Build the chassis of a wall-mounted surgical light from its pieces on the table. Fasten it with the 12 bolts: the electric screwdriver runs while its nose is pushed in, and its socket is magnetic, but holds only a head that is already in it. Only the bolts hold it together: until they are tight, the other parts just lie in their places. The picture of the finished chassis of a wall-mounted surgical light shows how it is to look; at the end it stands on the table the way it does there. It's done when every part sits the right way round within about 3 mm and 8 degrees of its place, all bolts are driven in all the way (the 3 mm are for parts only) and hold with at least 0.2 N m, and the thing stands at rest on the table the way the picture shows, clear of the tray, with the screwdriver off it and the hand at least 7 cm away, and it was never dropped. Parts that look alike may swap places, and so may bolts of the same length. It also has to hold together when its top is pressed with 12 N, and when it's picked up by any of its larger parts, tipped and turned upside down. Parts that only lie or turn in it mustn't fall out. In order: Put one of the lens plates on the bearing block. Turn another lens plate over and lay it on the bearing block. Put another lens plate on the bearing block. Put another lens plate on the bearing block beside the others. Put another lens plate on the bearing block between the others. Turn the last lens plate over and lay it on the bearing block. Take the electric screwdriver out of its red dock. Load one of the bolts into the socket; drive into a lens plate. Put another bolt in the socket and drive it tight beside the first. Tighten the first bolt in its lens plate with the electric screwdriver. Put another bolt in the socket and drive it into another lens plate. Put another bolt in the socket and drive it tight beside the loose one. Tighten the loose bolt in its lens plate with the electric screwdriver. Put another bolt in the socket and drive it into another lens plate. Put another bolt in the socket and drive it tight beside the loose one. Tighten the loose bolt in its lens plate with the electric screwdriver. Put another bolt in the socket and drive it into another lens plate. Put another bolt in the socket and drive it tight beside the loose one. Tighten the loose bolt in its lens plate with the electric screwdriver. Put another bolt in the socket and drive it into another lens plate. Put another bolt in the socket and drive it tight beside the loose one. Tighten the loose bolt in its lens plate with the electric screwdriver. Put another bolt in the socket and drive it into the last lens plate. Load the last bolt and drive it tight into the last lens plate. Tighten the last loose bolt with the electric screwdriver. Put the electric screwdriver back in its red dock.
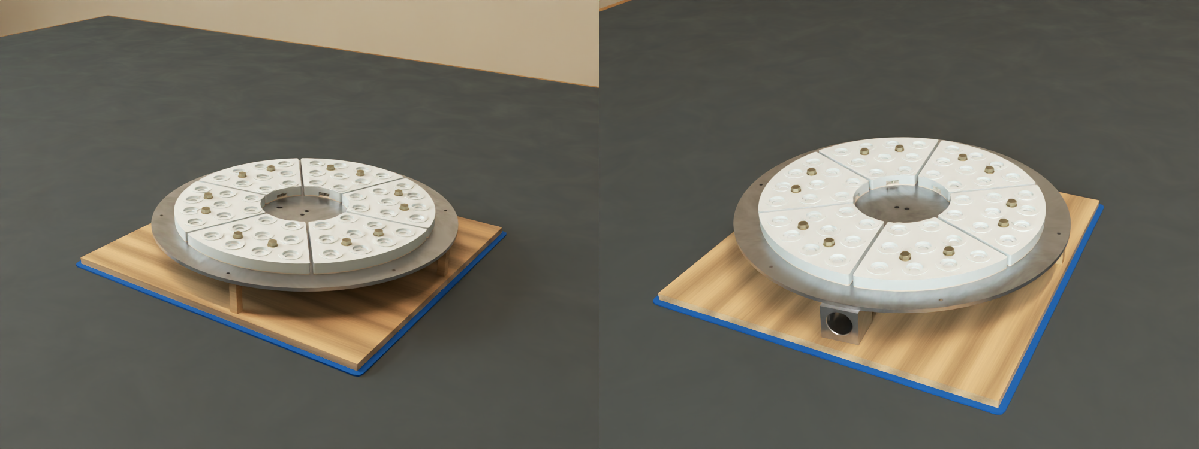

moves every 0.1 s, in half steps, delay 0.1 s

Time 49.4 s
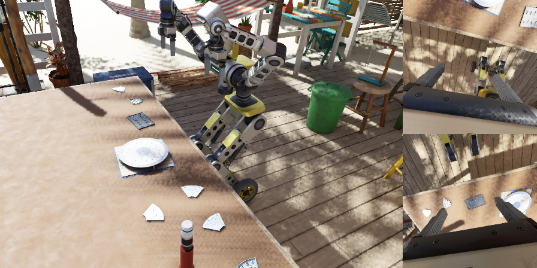C534 R463626627500600500547500412110e474605690 L519632565500600500453500588110e584606574

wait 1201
R500494500 L500494500
R500480500e500480500 L500480500e500480500
R500466500e497462503 L500466500e501464498
R500454500e497450503 L500454500e503452499
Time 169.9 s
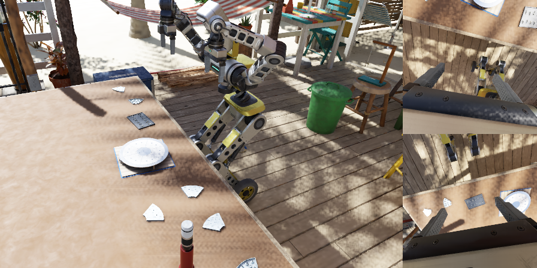C534 R463621627500600500547500412110e474600690 L519627565500600500453500588110e584601574

R500446500e499444502 L500446500e500444500
R500440500e497436501 L500440500e501438498
R500438500e495432502 L500438500e504434495
R499440497e490430505 L500442500e505432493
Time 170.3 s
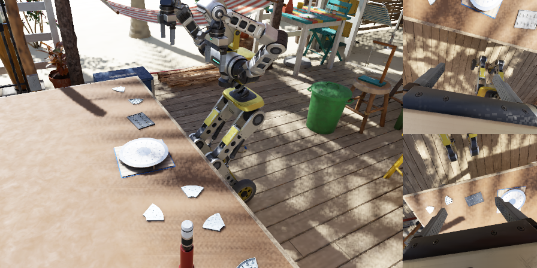C534 R463609627500600499547499412110e476589689 L519614565500600500453500588110e583590576

R501448498e483432504 L500450500e506436490
R501460498e481440505 L500460500e509444487
R499474497e478454507 L500474500e510458485
R499488497e481472505 Le508474486
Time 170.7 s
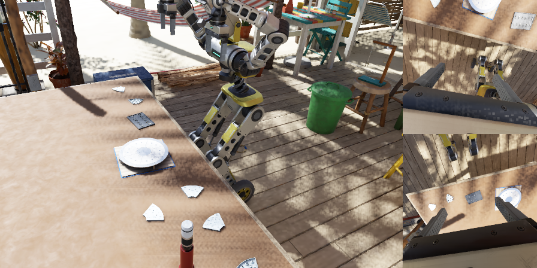C534 R463600627500600499547500412110e475580689 L519605565500600500453500588110e584580575

R499498497
hold
hold
hold
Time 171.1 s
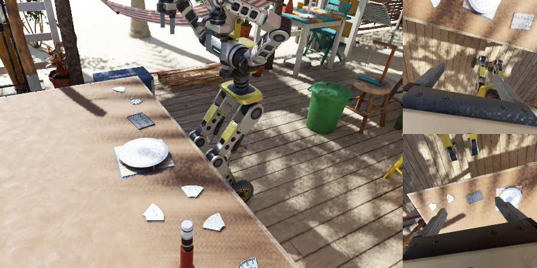C534 R463600627500600500547500412110e474578690 L519605565500600500453500588110e584579574

hold
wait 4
L498500499
L497500497499500504500
L495498492497502507500
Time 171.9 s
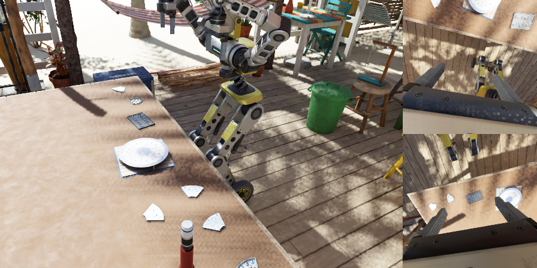C534 R463600627500600500547500412110e474578690 L518605564499600499453500588110e584579574

L492498486494502510500
L488498480491502513500
L485496477489504517500e516506502
L483494472487504523500
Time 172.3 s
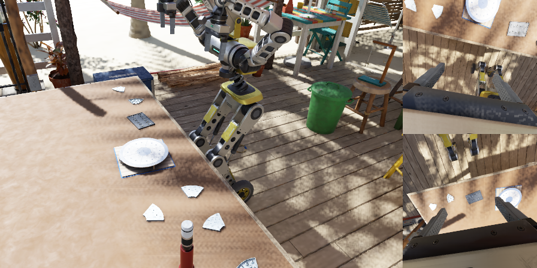C534 R463600627500600500547500412110e474578690 L516605560489599493455501589110e587581574

L481490467484506526500
L476486461481508527500e525512497
L473480458477508532500
L472472455474510535500e529520496
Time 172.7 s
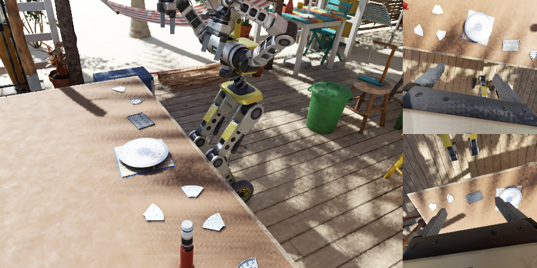C534 R463599627500600500547500412110e474578690 L511601552467592481459505591110e592584572

L474464451469512535500
L474454451466512538500e532526495
L473444453461514541500
L476434456456516541500e531532493
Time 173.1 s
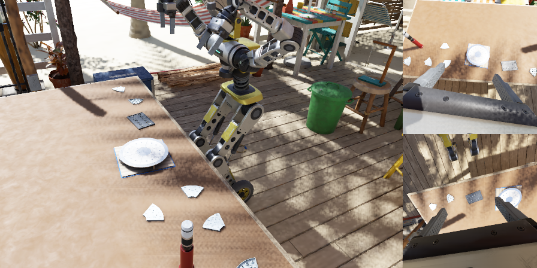C534 R463599627500600500547500412110e474578690 L505592541440572464465518592110e599590571

L478424462452518541500
L484412470447518544500e530540490
L490404481442518544500e527540491
L498396495438518543500e523544490
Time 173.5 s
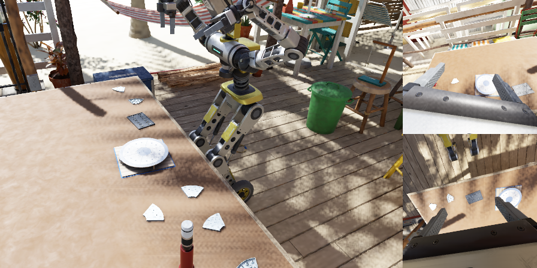C534 R463599627500600500547500412110e474578690 L502573535417531453468543584110e605598569

L505398504431516540500e520544488
L509418505416510528500e521540491
L508452501403502507500e520532497
L503484499398494493500e518526503
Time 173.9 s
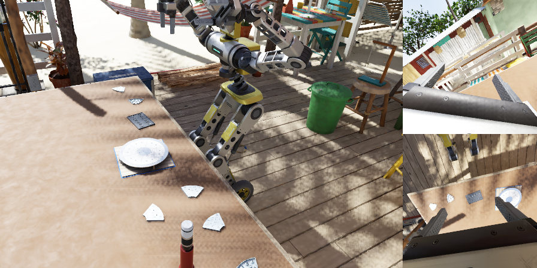C534 R463599627500600500547500412110e474578690 L503556535411485456463580547110e609606567

L503492503395488489500e516526502
L506482511393488495500
L508474523394490502500
L506480534397492505500
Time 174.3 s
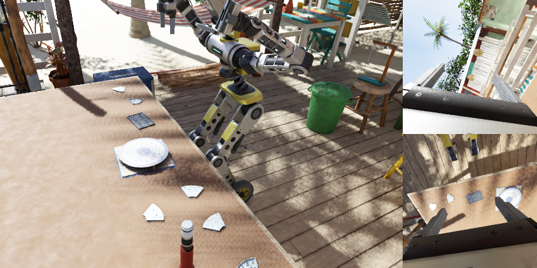C534 R463599627500600500547500412110e474578690 L504552538414458472466589471110e611613566

L499496547397494505500
L493514557396494503500
L487534568397496501500
L480554574397498501500e480534479
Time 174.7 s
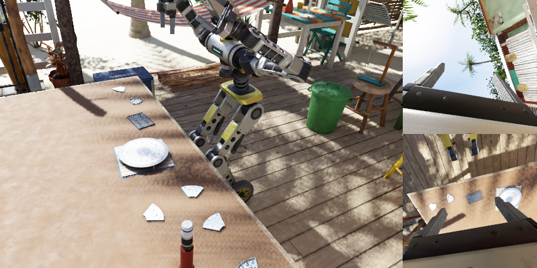C534 R463599627500600500547500412110e474578690 L503555550415447508467540415110e609621562

L475574576397500501500
L473594575397504499500e476530480
Re499494504 L475608572398510497500
L476622563401514496500e471522480
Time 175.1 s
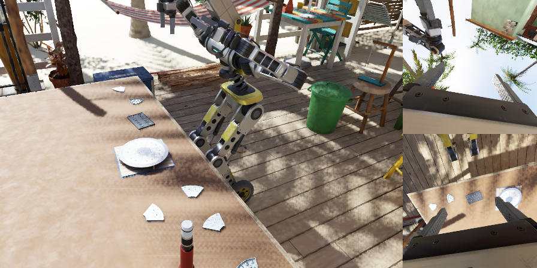C534 R463599627500600500547500412110e474578689 L497574567416469545464468412110e604627558

L480634552403516495500
L485640539406520494500
L491640529409524491500e468516483
L499638515414526488500e469510486
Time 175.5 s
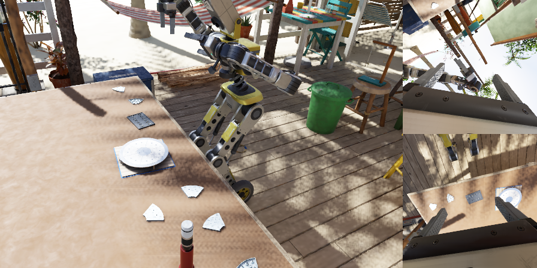C534 R463599627500600500547500412110e474578689 L494605576424514564452422460110e597631554

L506634502420530486500e469506486
Re501504498 L511626489425532484500e468506488
L516616476427532483500
L524616464421536478500
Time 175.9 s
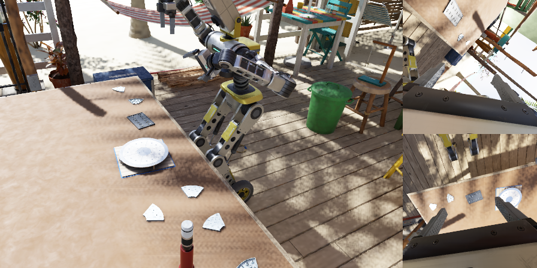C534 R463600627500600500547500412110e474578690 L496631574442555560442421517110e591633552

L527598457430534477500
L528580455443530476500e475494493
Re500500500 L528564455451528477500
L526550454455526478500e479494494
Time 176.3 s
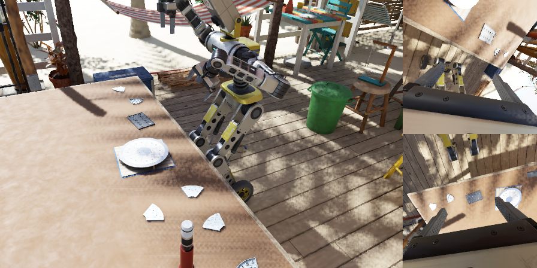C534 R463599627500600500547500411110e474578690 L502650565467587538441450563110e585633550

Re503504497 L526538454459522478500
L527526457466520478500e484488496
Re504506495 L526522461470516478500
L520514465473514481500e488488498
